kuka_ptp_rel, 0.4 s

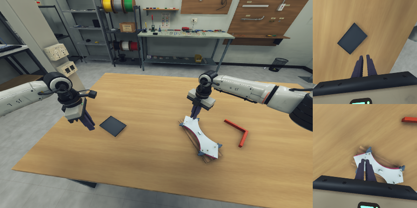R joints 82 34 -93 73 -94 81 89, 557 -228 76, 0 0 -100, -76 -65 0, 6. L joints 74 61 -78 100 -98 90 -31, 459 331 119, 0 0 -100, -94 -35 0, 14. Torso joints 358. Base. Head 0 44. Camera 152 0 571, 72 0 -69, 0 -100 0

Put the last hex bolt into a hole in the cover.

R: PTP_REL {A1 -0.79, A2 -0.25, A3 -0.16, A4 -1.34, A5 -0.25, A6 -0.84, A7 -1.01}
R: GRIP(0.1)
